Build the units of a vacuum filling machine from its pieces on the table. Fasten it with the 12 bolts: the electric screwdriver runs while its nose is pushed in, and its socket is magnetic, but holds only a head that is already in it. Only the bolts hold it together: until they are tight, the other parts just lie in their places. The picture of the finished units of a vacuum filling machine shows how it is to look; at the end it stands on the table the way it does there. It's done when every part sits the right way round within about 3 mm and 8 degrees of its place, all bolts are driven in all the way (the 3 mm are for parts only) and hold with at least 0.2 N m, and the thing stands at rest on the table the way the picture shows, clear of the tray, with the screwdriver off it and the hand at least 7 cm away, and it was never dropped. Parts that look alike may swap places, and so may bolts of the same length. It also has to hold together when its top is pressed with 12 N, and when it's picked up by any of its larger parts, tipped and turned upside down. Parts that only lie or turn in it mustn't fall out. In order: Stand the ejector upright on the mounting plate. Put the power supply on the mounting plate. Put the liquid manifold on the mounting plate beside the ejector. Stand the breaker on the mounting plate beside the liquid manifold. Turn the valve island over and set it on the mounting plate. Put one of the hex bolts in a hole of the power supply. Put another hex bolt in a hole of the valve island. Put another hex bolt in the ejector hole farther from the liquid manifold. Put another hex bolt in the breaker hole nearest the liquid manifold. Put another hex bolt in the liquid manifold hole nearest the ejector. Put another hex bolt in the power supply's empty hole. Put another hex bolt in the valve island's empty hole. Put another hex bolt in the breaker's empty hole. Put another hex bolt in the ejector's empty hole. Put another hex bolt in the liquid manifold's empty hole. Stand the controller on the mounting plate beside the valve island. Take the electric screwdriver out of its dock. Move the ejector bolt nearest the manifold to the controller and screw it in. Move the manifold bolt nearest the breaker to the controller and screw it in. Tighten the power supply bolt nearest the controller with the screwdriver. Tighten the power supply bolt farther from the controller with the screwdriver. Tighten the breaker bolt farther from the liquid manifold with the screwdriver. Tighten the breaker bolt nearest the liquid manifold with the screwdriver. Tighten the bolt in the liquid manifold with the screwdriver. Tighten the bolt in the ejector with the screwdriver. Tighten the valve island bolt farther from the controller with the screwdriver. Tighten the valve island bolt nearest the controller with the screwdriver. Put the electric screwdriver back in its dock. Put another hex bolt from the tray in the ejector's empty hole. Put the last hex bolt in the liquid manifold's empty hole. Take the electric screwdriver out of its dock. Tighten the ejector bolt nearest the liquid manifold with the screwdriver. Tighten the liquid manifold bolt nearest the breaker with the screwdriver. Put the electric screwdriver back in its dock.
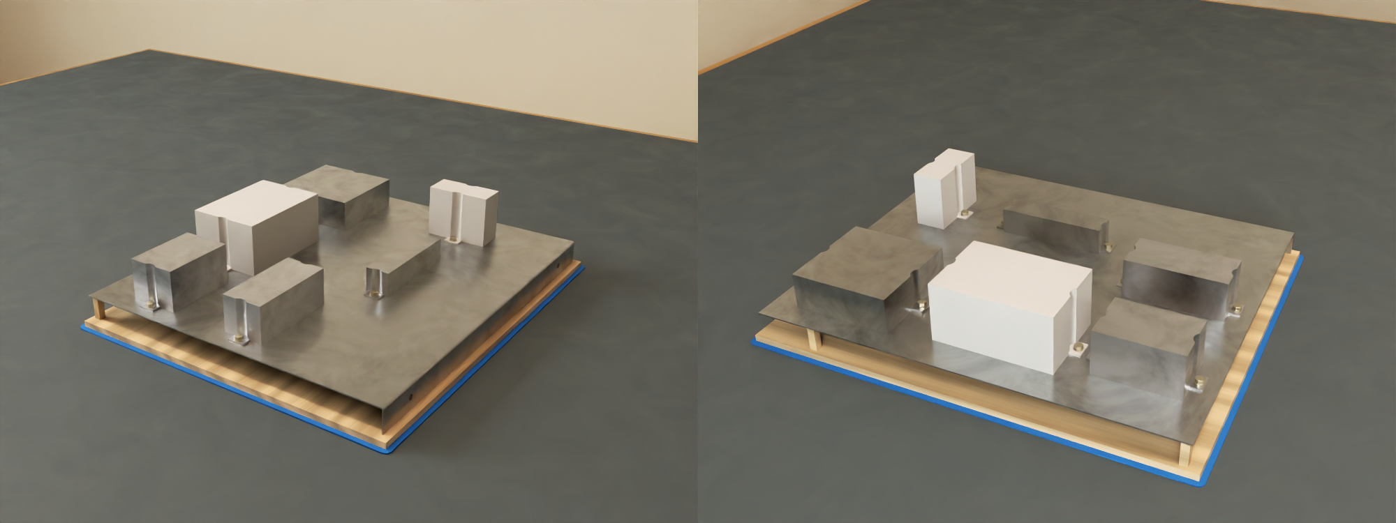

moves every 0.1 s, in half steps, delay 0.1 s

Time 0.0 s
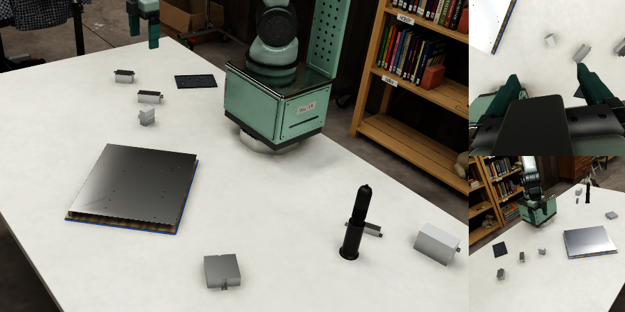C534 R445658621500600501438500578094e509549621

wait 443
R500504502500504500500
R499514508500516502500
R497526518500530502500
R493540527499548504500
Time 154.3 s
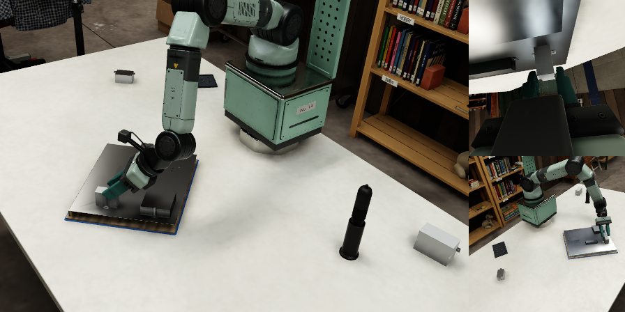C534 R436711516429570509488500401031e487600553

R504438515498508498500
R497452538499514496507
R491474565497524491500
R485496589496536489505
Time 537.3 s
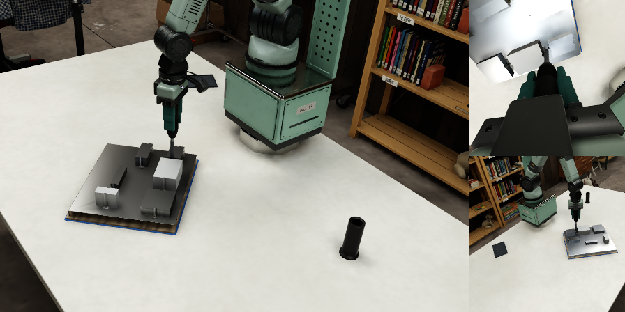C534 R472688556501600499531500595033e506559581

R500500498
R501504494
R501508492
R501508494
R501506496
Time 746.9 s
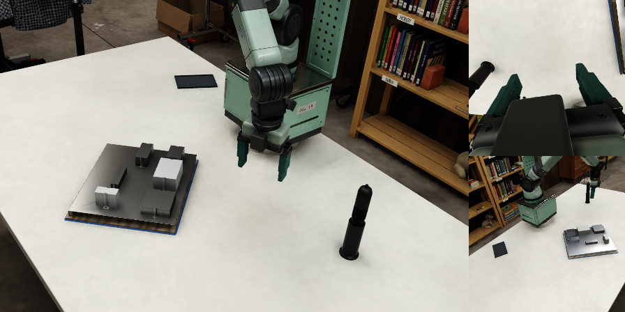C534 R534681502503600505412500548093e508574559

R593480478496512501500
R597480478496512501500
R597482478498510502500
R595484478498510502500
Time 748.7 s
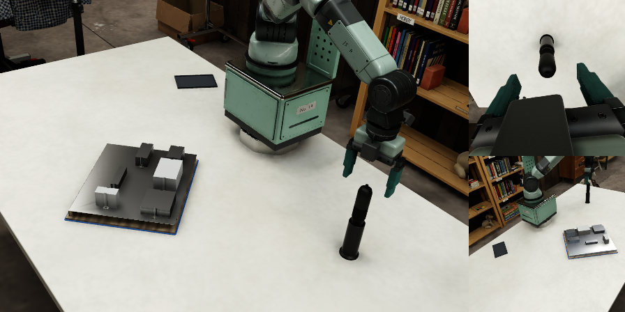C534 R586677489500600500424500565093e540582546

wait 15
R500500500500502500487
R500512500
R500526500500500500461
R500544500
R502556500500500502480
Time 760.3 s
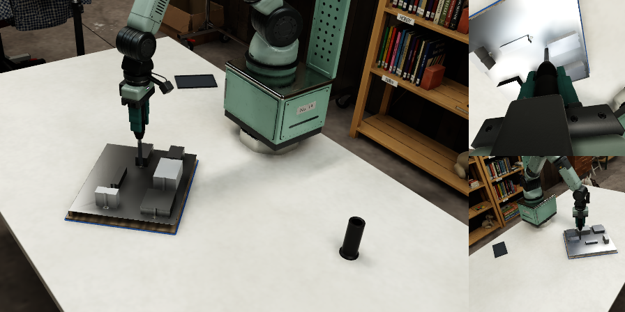C534 R450690557502600499530501595033e482568596

R501504504500500498500
hold
R500500500
hold
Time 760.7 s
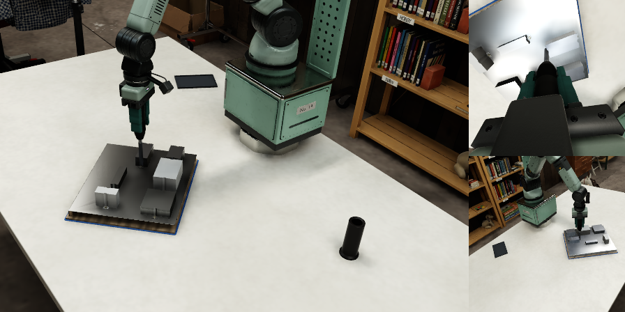C534 R450691557502600499530500595033e481568597

hold
hold
hold
R500500500
R500502500502496500500
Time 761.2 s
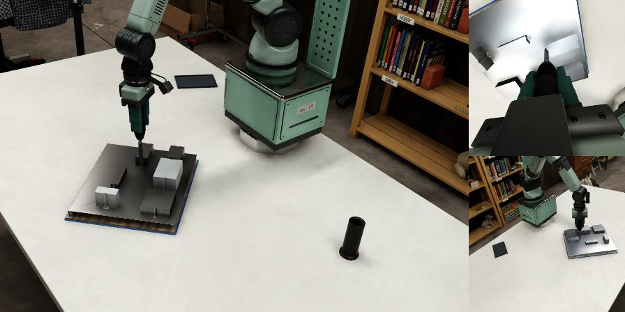C534 R450691557502600499530500595033e481568597

R498502502500482500500
R498502502500470500500
R498502500500466500500
R500502498500464500500
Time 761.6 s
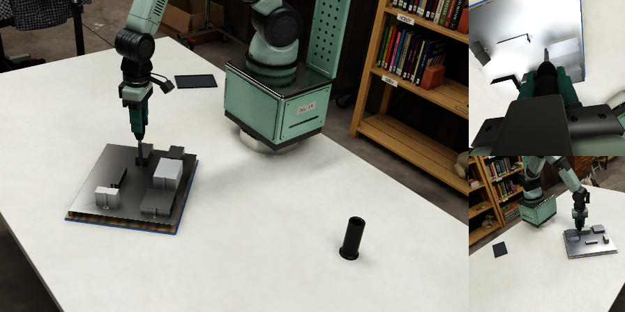C534 R450692557503600500515500599033e480569598

R502502498500462500500
R504502499498462500500
R504502499498464500500
R504502499498464500500
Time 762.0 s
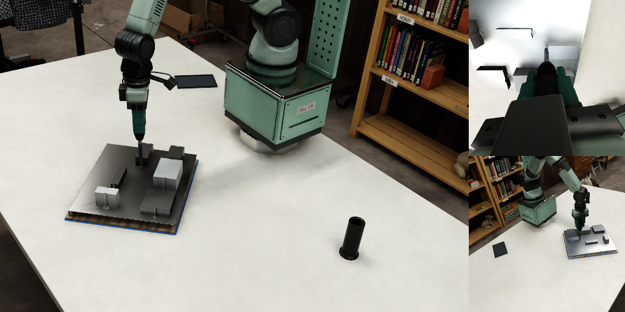C534 R450692557502600500487500599033e479570599

R504502501498462500500
R503502505498464498500
R499500504500464498500
R499500504500464500500
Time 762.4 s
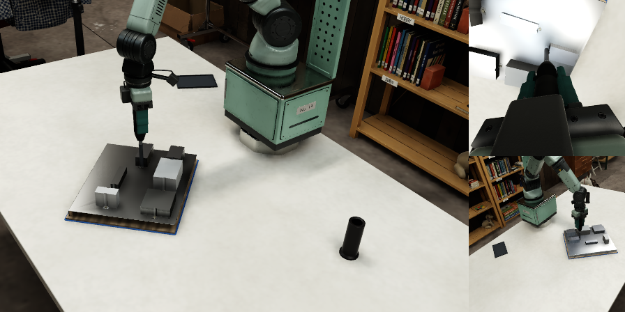C534 R451692557502600500460501592033e477570602

R497502504500462500500
R496502501502462500500
R496500501502464500500
R496502499502468500500
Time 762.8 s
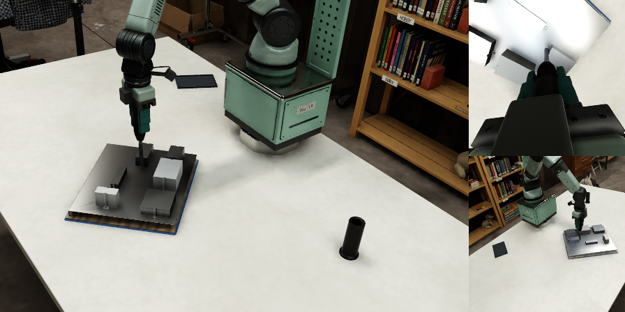C534 R450692557503600500436502577033e475572604

R498502500502480502500
R504500499
hold
hold
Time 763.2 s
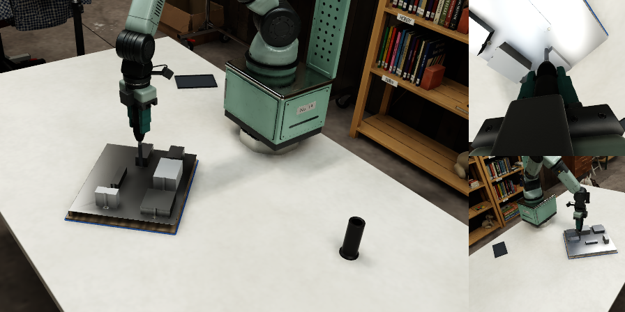C534 R450692558501600501427500569033e475572604

hold
hold
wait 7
R500504500
R500506500
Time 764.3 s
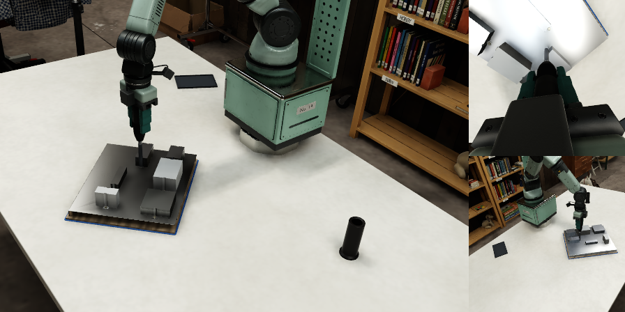C534 R450692558501600501427500569033e475572604

R502506500
R502506500
R502506500
R502508500
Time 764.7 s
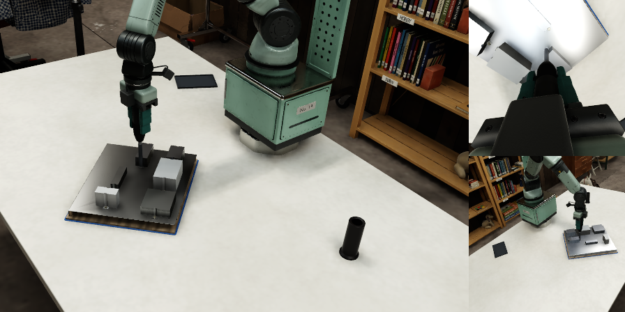C534 R450693558501600501427500569033e475572604

hold
hold
hold
R502508500
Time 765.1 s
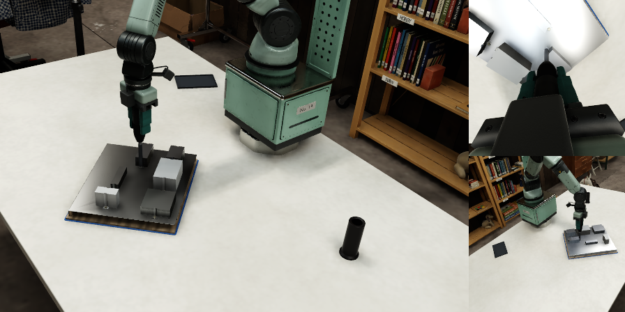C534 R450693558501600501427500569033e475572604

hold
hold
hold
R502508498
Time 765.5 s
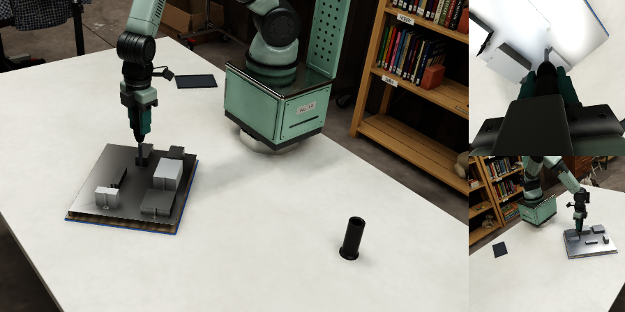C534 R450693558501600501427500569033e475572603

hold
hold
R502508500498500498500
hold
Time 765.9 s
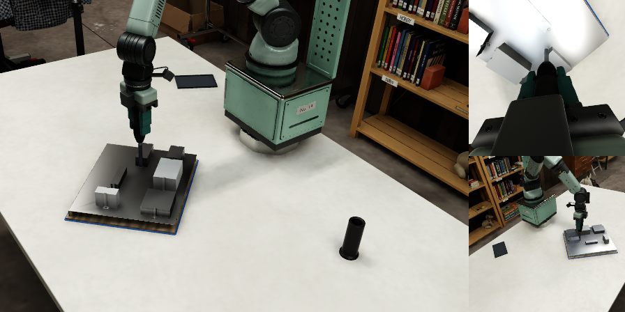C534 R450693557501600501427500569033e475572603

hold
hold
hold
hold
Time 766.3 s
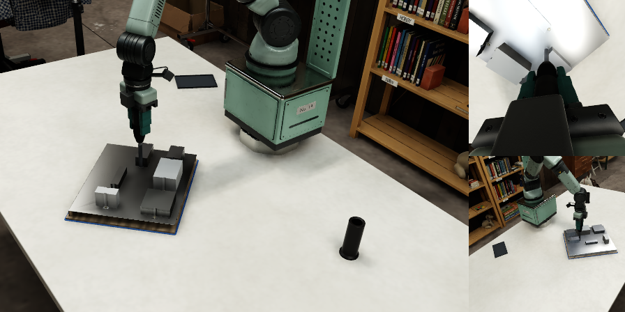C534 R450694557501600501427500569033e475572603

R502508500
hold
hold
R502508498
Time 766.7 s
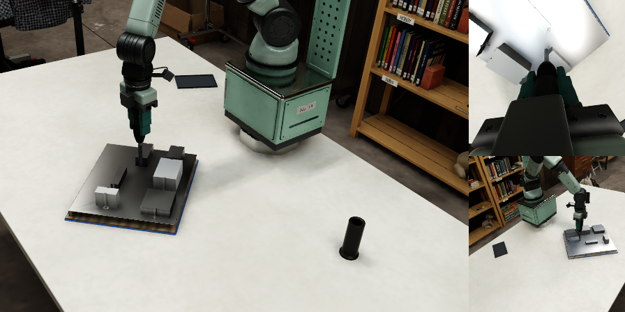C534 R450694558501600501427500569033e474573603

hold
hold
R502508500
hold
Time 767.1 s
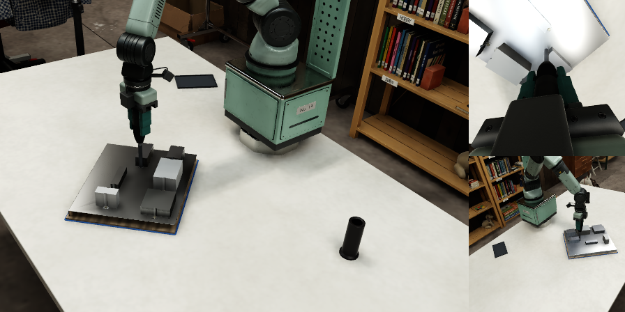C534 R450694557501600501427500569033e474573603

hold
hold
hold
R502508500
